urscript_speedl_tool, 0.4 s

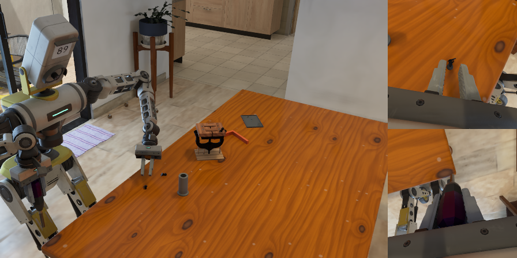R -467 768 961, 1 100 0, -55 0 -84, 32. L -170 941 1347, -3 57 -82, -100 0 3, 22. Base. Camera 993, 2 47 88, 100 -3 0

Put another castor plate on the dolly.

speedl(in_tool([0.000, 0.000, 0.000, 0.00, 0.00, 0.00]), a=5) # right
rq_move(204) # right
speedl(in_tool([-0.005, 0.000, 0.019, 0.00, 0.00, 0.00]), a=5) # left
rq_move(204) # left
set_base([0.000, 0.000, 0.000])
